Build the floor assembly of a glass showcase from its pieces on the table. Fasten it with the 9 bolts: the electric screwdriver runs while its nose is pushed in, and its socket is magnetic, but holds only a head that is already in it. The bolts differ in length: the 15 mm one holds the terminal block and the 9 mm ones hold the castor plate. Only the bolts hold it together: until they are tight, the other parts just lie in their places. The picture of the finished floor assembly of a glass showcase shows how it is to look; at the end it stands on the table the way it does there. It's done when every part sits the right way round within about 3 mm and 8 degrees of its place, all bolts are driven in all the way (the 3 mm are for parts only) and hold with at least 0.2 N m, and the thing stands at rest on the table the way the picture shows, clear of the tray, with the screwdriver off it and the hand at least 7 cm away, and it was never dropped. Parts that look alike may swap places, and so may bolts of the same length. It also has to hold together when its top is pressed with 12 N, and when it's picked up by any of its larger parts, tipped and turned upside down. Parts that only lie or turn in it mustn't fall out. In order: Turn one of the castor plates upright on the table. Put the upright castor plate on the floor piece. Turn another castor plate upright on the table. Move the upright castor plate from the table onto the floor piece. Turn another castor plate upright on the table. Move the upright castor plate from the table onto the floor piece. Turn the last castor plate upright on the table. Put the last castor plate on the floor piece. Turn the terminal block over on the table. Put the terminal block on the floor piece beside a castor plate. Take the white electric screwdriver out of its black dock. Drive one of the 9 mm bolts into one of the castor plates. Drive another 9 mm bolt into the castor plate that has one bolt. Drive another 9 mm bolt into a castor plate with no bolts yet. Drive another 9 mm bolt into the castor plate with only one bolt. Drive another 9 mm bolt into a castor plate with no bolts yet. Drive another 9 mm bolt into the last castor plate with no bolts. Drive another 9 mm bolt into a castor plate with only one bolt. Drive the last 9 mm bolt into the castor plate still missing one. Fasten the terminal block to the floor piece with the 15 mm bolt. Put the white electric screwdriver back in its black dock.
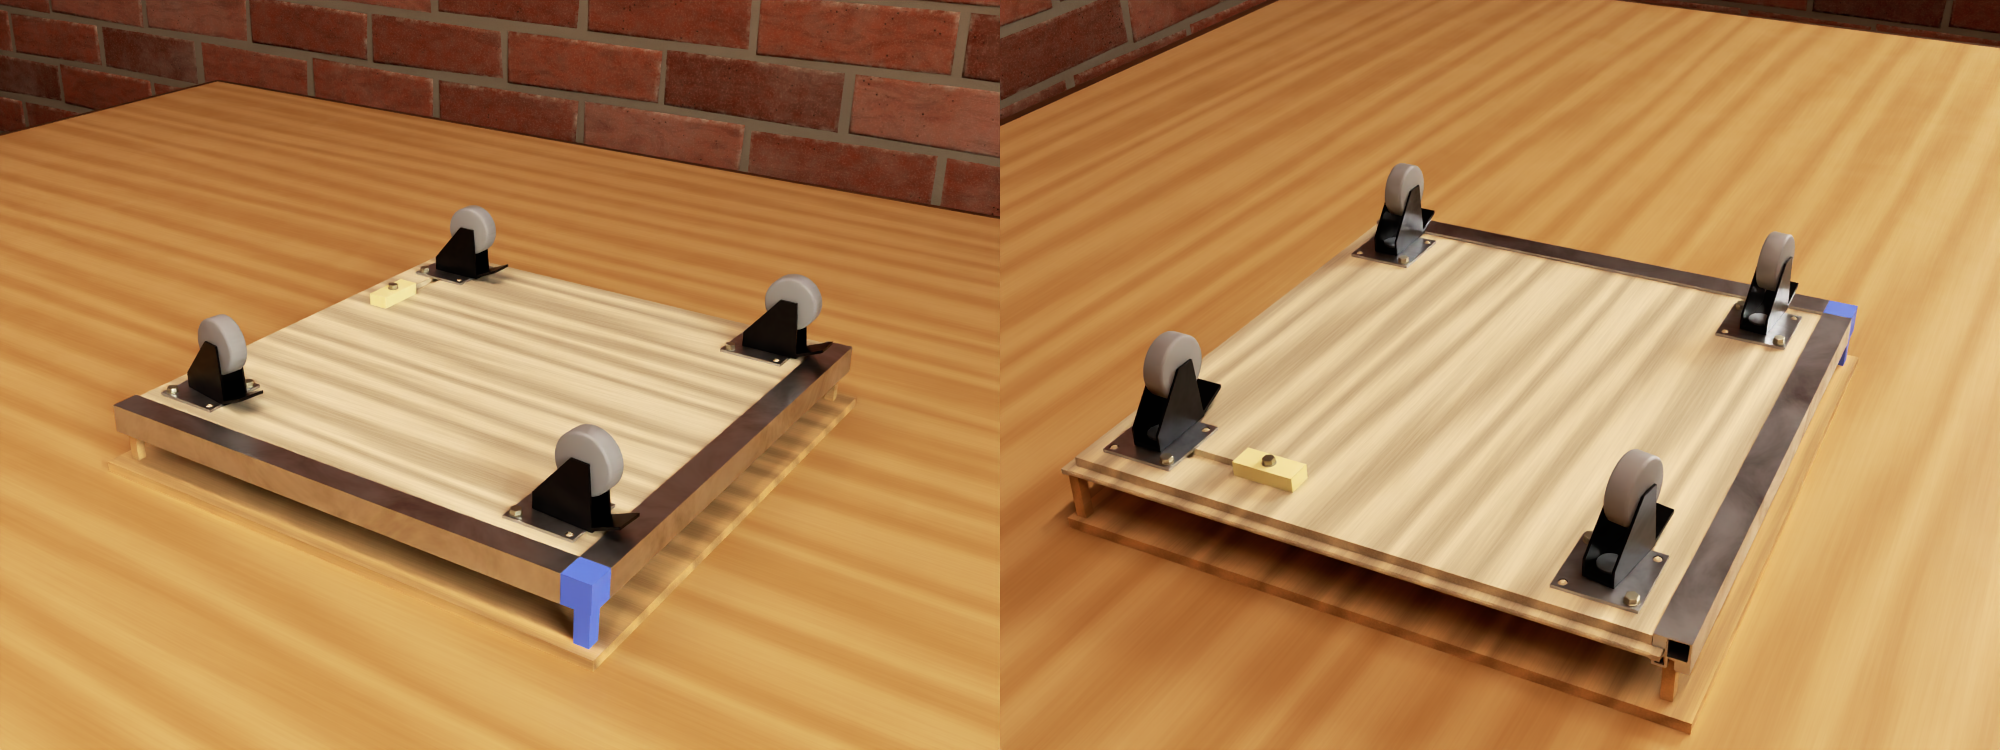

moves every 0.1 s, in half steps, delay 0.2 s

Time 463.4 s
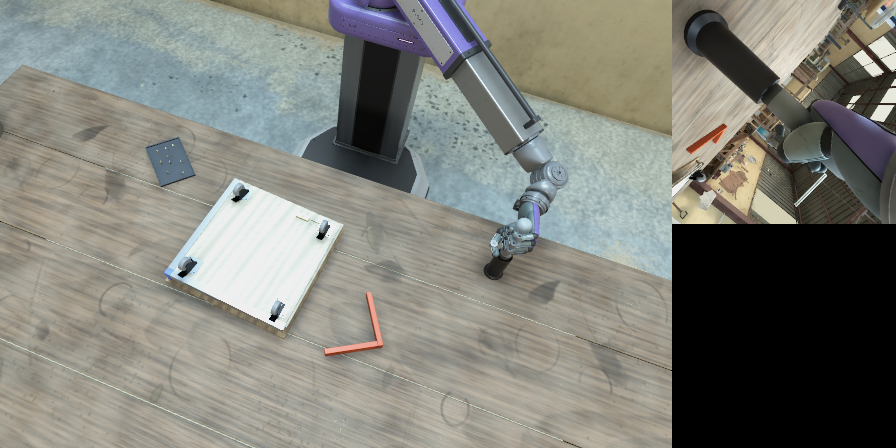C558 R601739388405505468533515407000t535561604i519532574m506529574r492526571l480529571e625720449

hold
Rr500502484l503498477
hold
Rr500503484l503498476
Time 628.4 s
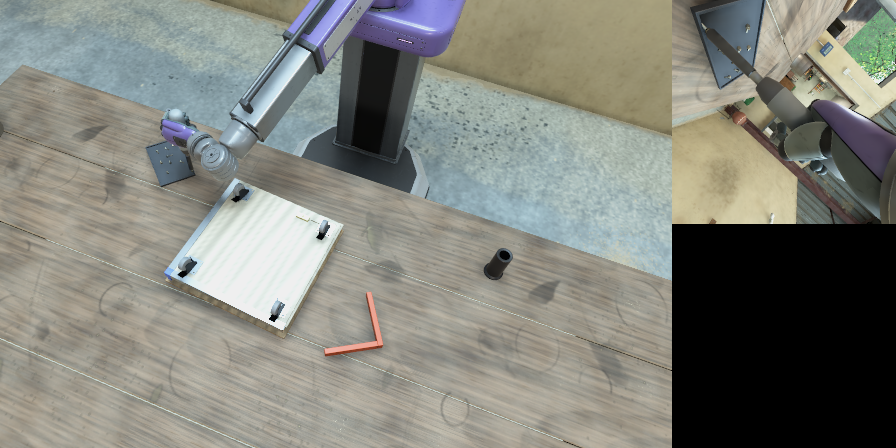C558 R417737478491504600402517490000t534565602i518532574m506529574r492526569l480527571e462718450

hold
hold
hold
hold
hold
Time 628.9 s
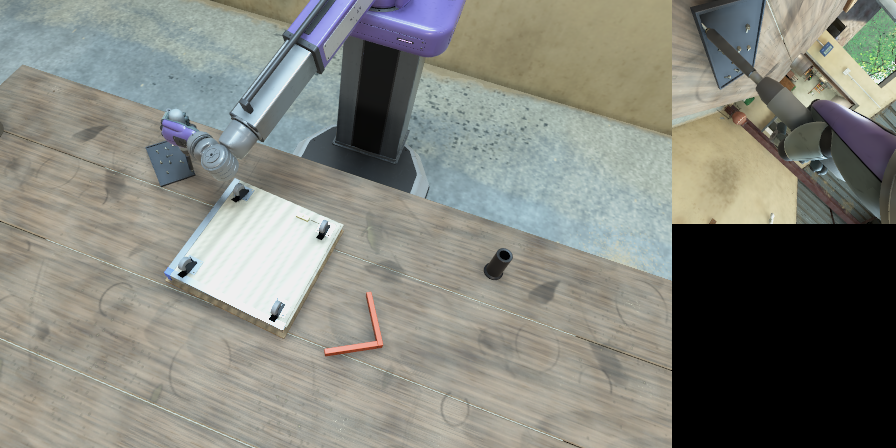C558 R417737478491504600402517490000t534565602i518532574m506529574r492526569l480527571e462718450

hold
hold
hold
hold
hold
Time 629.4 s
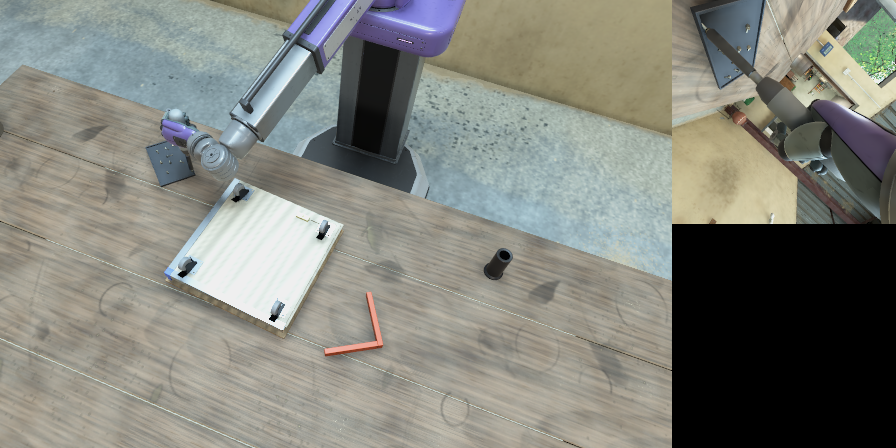C558 R417737478491504600402517490000t534565602i518532574m506529574r492526569l480527571e462718450

hold
Rt499503499
hold
R500496502r500503484
R500492502t499503498
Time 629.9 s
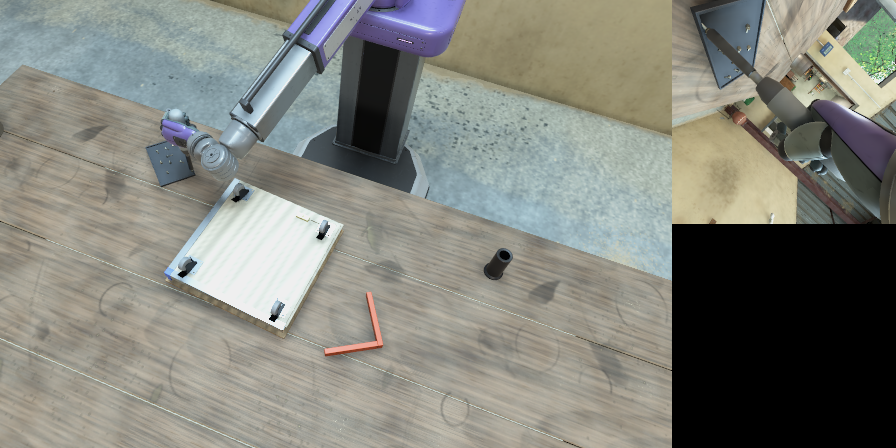C558 R417737478491504600402517490000t535565602i518532574m506529574r492526569l480527571e462718450

R500488502500496500500
R494488499500484500500
R488492497498472500500r499503484
R488496497498468500500
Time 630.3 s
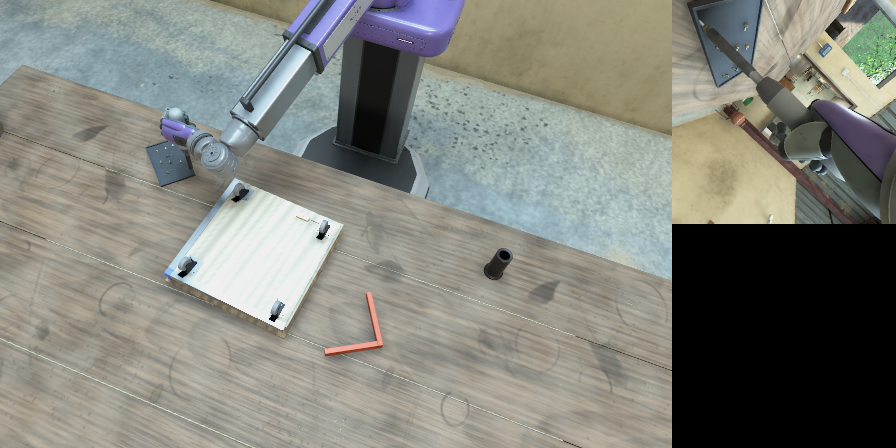C558 R416735477486503599402517486000t535565602i518532574m506529574r492526569l481527571e463717451

R488498497498466500500
R488498499498466500500t499502498
R490498499498466500500
R490496495500466500500
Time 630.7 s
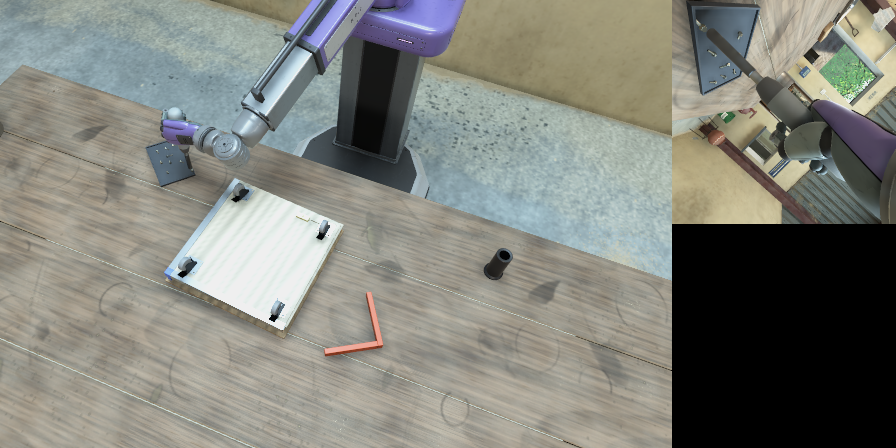C558 R412735476463504593409517463000t535566602i518532574m506529574r492526569l481527571e469716459

R493494493500470500500
R496496498498482500500
hold
hold
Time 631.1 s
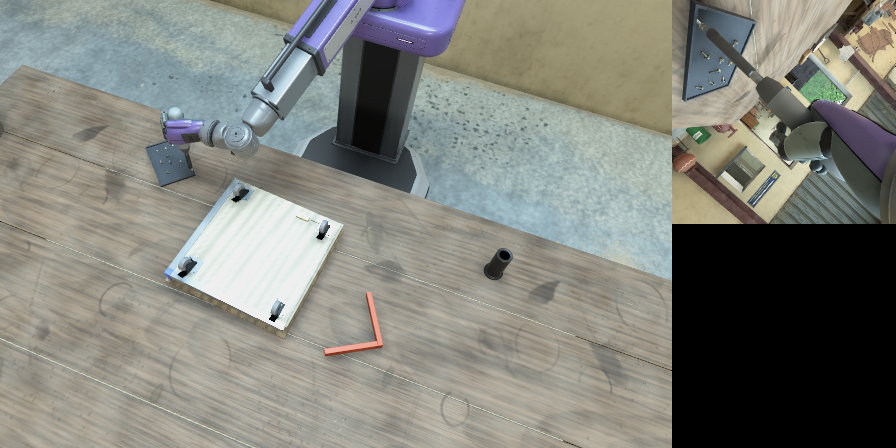C558 R410735475446503584418517446000t535566601i519532574m506529574r492526569l481527571e473716466

hold
hold
hold
hold
hold
Rt500502500
hold
hold
Rr499503484
hold
Rt499502498
hold
hold
hold
hold
Rt499502499
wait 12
Rt498502499
hold
hold
hold
hold
Rt499502499
R500500502
R500504504
R500506504
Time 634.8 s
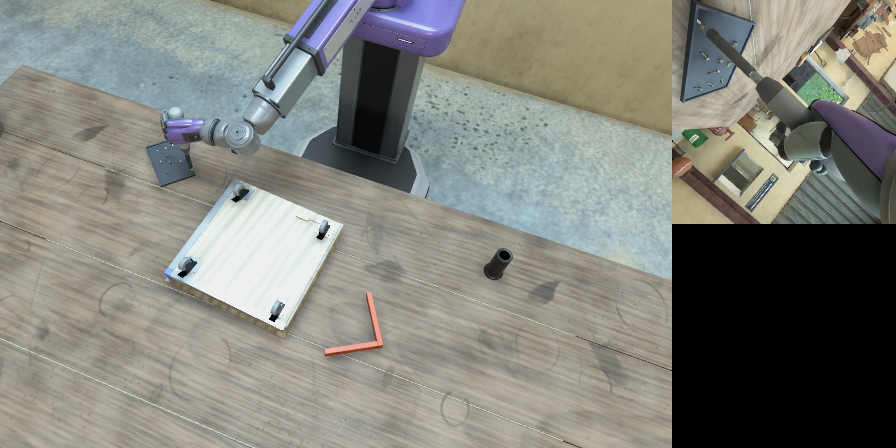C558 R410735475445503584418516446000t535565602i519532574m506529574r492526569l481527571e473716467

R500504502
R500504502
hold
R500500502
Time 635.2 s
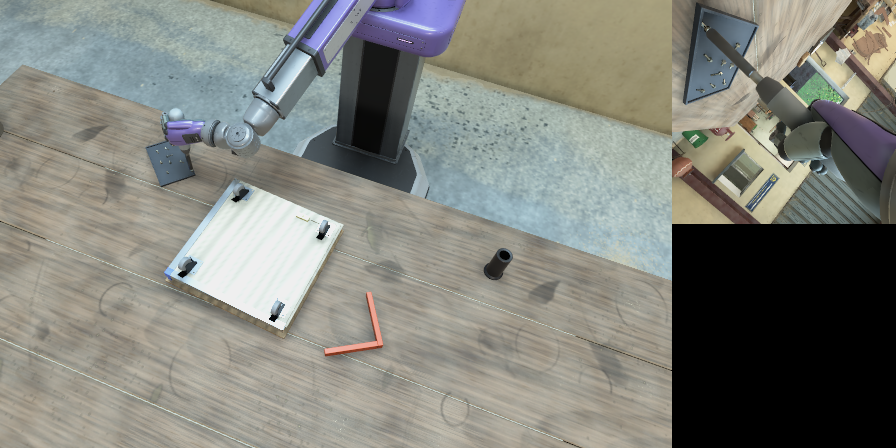C558 R410737475445503584418516446000t535565602i519532574m506529574r492526569l481527571e473717467

hold
hold
hold
hold
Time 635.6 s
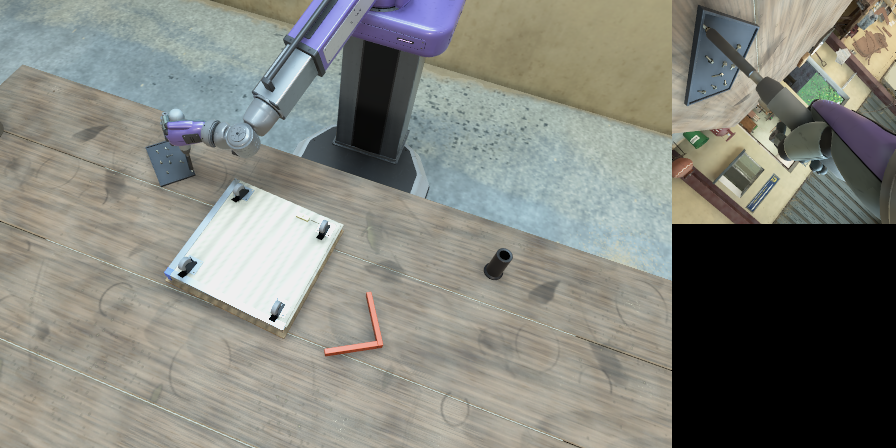C558 R410737475445504584418516445000t535565602i519532574m506529574r492526569l480527571e473717467

hold
hold
hold
hold
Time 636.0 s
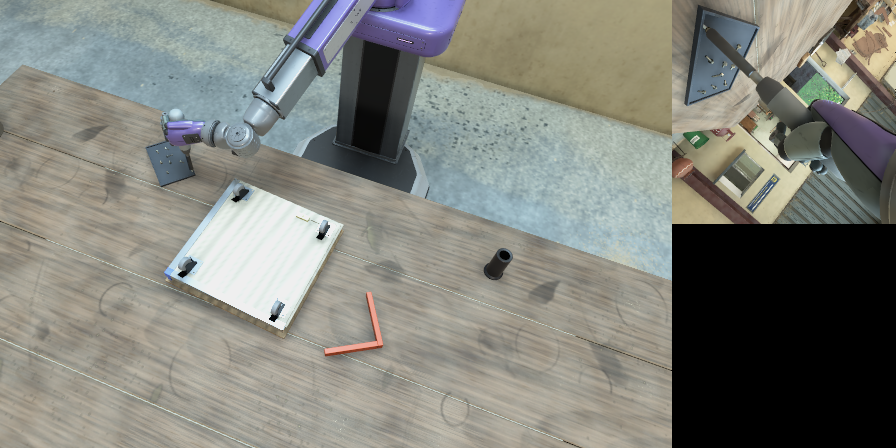C558 R410737475445504584418516445000t535565602i519532574m506529574r492526569l480527571e473717467

hold
Rt500502499
hold
hold
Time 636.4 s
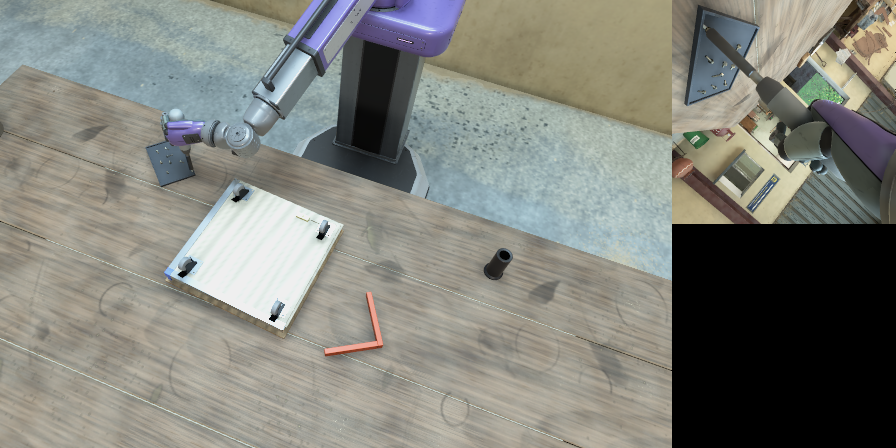C558 R410737475445504584418516445000t535565602i519532574m506529574r492526569l480527571e473717467

hold
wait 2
Rt499503499
hold
hold
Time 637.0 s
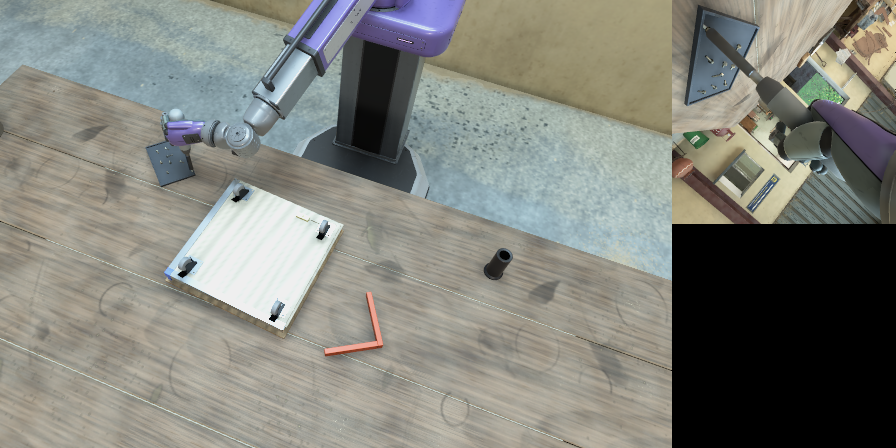C558 R410737475445504584418516445000t536565602i519532574m506529574r492526569l480527571e473717467

hold
hold
hold
Rt498503498
hold
hold
hold
Rt499502498
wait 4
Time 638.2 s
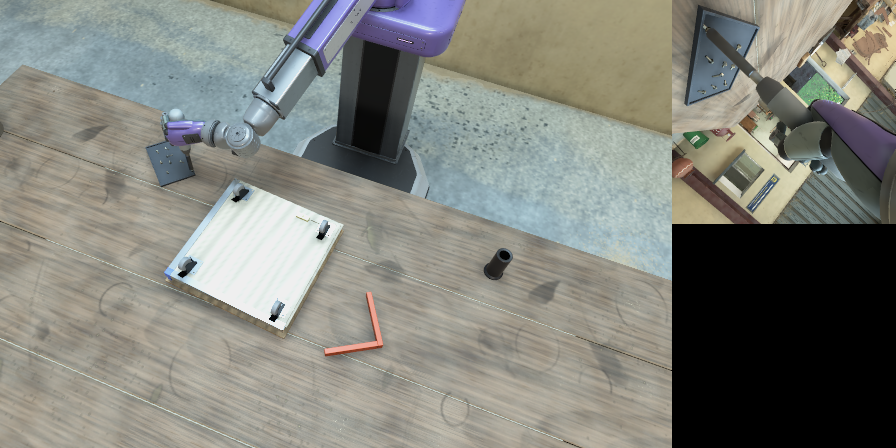C558 R410737475445504584418516445000t535566601i519532574m506529574r492526569l480527571e473717467

Rt499502499
hold
Rt499502500
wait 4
R500498502
R500496504
